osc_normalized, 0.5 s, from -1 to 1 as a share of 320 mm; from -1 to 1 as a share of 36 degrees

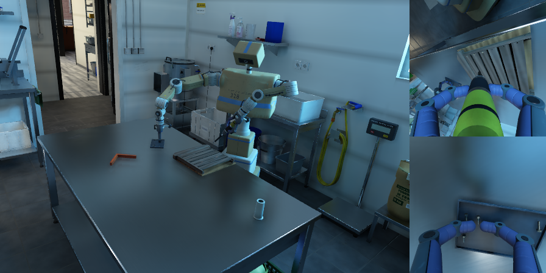R 392 -525 5, -7 -3 -100, 85 52 -7, 6, tips 0 -12 130, 0 11 131. L 416 -7 212, 2 -54 -84, 72 59 -37, 23, tips 0 22 130, 0 -18 130. Base. Camera 2215 508 894, -87 -32 -37, -37 93 7

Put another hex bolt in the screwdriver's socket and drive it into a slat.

[0.000, 0.000, 0.000, 0.000, 0.000, 0.000, 0.90, 0.000, 0.000, 0.000, 0.000, 0.000, 0.000, -0.033, -0.252, 0.003, -0.119, -0.369, -0.487, 0.87, 0.000, 0.000, 0.000, 0.000, 0.000, 0.000, 0.000, 0.000, 0.000]
